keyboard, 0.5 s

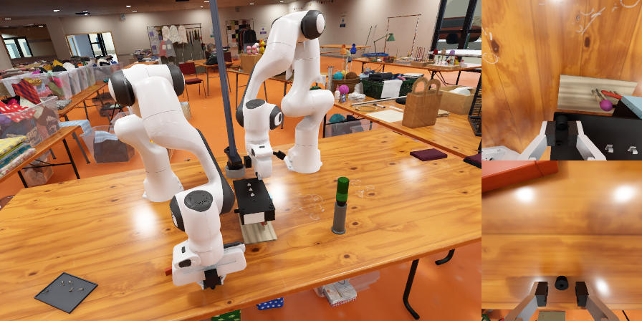R -129 631 535, -1 100 0, 97 1 24, 32. L 33 501 914, 0 100 0, 24 0 -97, 13. Camera 651, -3 43 90, 100 7 0

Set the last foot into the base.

R> f3 s1 x19 L> x3
